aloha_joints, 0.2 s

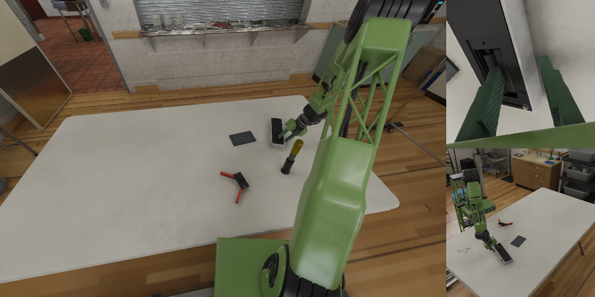R joints 20 46 114 48 36 -56, 761 -139 23, 7 44 -89, -11 -89 -45, 41. Torso joints 587. Base. Head 2 48. Camera 19 197 747, 67 2 -74, 3 -100 0
[0.342, 0.798, 1.995, 0.835, 0.634, -0.979, 0.40, 0.587, 0.000, 0.000, 0.000, 0.034, 0.836]

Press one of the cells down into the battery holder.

[0.344, 0.801, 1.996, 0.856, 0.647, -0.994, 0.40, 0.587, 0.000, 0.000, 0.000, 0.034, 0.836]
